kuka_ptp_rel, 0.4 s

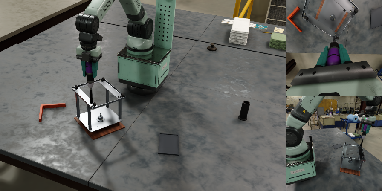R joints 1 34 2 79 -1 67 -11, 549 -28 349, 0 0 -100, -21 98 0, 33. Camera 1627 648 1026, -79 -31 -53, -39 92 4

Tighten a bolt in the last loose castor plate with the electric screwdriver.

PTP_REL {A1 -3.08, A2 -8.23, A3 0.58, A4 10.10, A5 -0.02, A6 -1.85, A7 3.78}
GRIP(0.0)
